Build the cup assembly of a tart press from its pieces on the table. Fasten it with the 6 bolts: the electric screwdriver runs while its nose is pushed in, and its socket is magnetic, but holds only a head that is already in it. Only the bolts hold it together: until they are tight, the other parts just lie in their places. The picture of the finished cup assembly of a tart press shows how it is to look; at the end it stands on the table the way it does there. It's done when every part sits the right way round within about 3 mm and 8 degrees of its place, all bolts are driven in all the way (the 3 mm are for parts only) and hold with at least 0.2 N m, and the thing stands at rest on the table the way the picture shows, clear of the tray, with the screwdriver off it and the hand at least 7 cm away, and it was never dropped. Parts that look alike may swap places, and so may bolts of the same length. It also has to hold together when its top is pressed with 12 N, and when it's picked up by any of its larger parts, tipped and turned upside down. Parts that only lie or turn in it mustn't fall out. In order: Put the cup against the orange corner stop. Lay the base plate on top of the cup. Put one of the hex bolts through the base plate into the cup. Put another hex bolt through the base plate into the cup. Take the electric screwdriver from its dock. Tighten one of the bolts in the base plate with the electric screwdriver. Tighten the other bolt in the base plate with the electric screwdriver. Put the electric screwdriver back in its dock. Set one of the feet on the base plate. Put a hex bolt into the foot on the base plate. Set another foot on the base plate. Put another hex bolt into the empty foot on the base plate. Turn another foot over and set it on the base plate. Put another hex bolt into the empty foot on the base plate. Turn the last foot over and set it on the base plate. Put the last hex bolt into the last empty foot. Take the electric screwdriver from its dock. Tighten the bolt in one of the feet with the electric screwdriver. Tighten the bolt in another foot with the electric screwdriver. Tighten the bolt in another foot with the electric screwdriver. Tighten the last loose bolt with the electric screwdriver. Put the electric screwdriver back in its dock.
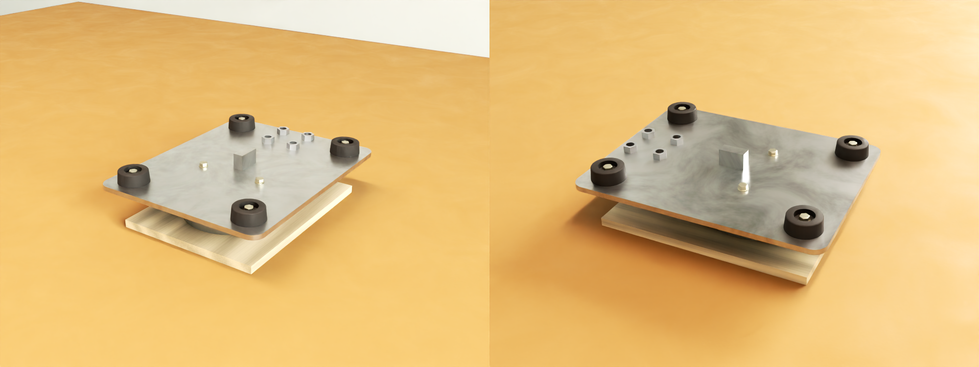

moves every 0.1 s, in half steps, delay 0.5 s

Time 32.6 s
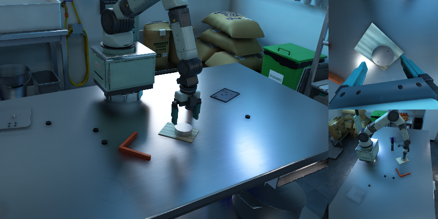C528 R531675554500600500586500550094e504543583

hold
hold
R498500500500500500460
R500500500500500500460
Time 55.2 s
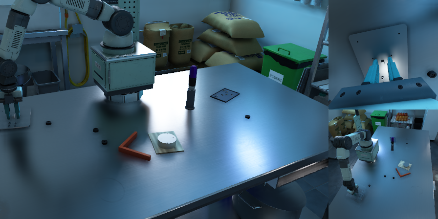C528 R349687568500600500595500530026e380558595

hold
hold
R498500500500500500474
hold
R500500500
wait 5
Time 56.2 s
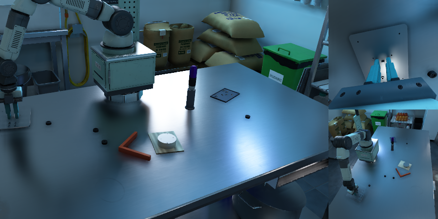C528 R348687568499600500595500530012e380558595

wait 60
R500498500
R500490500
R500478500
R500462498500498500500
R509456498500494498500
R522468492500486500500
R533484488500478500500
R546492485500470500500
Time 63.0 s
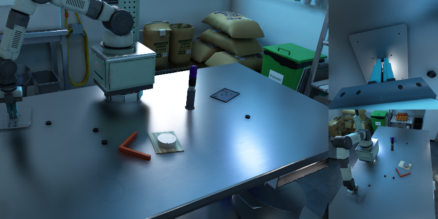C528 R349687568500600500595500530007e380558596

R553494482500464500500
R557494481500462500500
R555494483500464500500
R557494481500464498500
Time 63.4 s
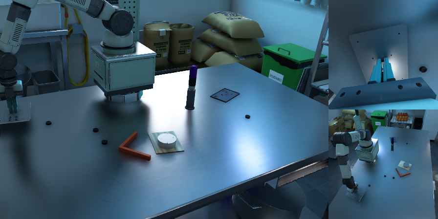C528 R351680567500600500593500536007e383552597

R555494483500464498500
R555496483500462500500
R555496483500464500500
R557494483500464500500
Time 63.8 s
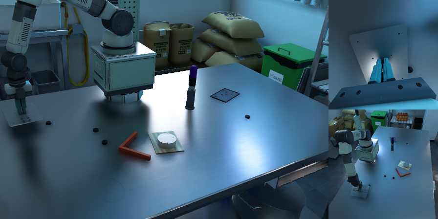C528 R362679564500600500581500558007e387549594

R557494483500462500500
R555494483500462500500
R555494483500464500500
R557494481500464500500
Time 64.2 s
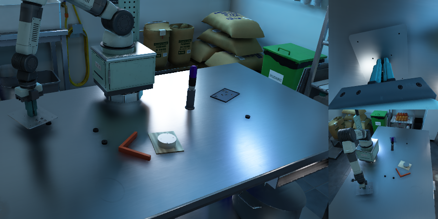C528 R374679560500600500562500579007e391547590

R557492481500462500500
R555492483500464500500
R555494483500464500500
R557496483500462500500
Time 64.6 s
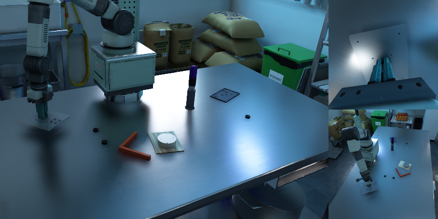C528 R386679556500600500537500593007e397545585

R555494483500462500500
R555494481500462500500
R555494483500464500500
R555494483500464500500
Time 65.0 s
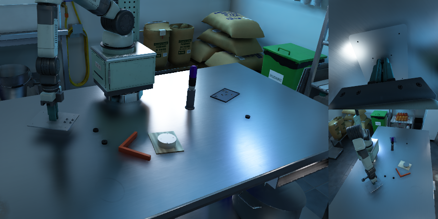C528 R398678552500600500509500600007e404543581

R557494483500464500500
R557496483500462500500
R557496481500462500500
R555494481500464500500
